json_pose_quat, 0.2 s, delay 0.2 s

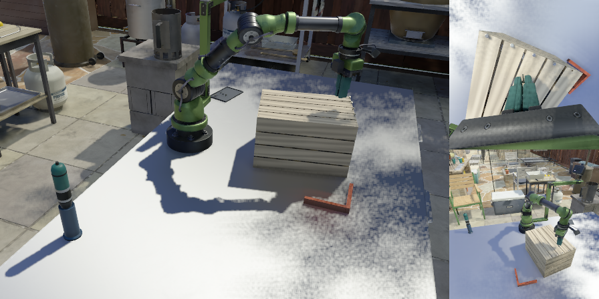R 499 96 244, 0 0 -100, 69 -72 0, 6. Camera 542 -1176 745, -28 81 -51, 94 34 3
{"arm": {"position": [0.499, 0.096, 0.244], "rotation": [0.001, -0.928, -0.373, 0.001], "gripper": 0.006}}

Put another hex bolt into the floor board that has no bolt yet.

{"arm": {"position": [0.518, 0.024, 0.225], "rotation": [-0.001, -0.981, -0.193, -0.002], "gripper": 0.000}}
